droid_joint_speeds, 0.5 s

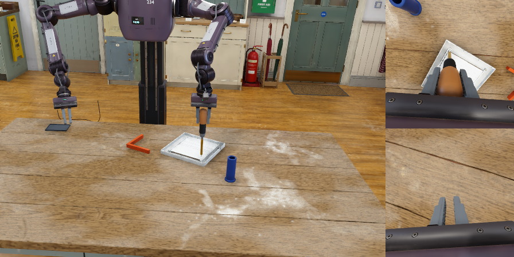R joints 44 75 -102 97 1 -8 -108, 428 -342 106, 52 24 -82, 43 -90 0, 14. L joints 92 37 -126 65 -58 15 -58, 573 334 215, 0 0 -100, 0 -100 0, 35. Torso joints 900. Base. Camera 2054 354 862, -91 -4 -42, -6 100 4

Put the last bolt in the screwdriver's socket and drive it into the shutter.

[0.00, 0.00, 0.00, 0.00, 0.00, 0.00, 0.00, 0.87, -0.03, -0.05, 0.00, -0.09, 0.01, 0.04, -0.03, 0.77, 0.000, 0.000, 0.000, 0.000]
